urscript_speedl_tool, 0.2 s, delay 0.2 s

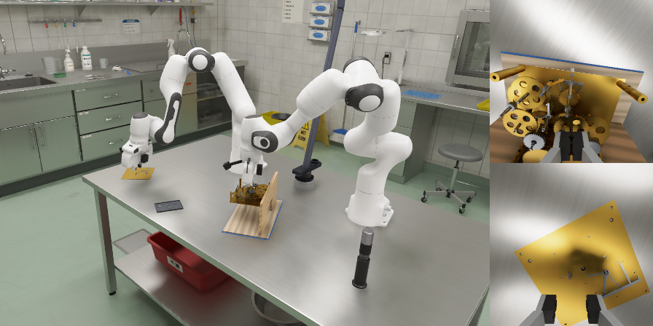R -521 810 1847, -15 99 8, 42 -1 91, 31. L 36 711 1487, -3 100 -3, 12 3 99, 2. Camera 858, 1 39 92, 100 -3 0

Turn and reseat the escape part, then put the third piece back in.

speedl(in_tool([0.000, 0.000, 0.000, 0.00, 0.00, 0.00]), a=5) # right
rq_move(157) # right
speedl(in_tool([0.000, -0.001, -0.002, 0.00, -0.01, -0.01]), a=5) # left
rq_move(254) # left
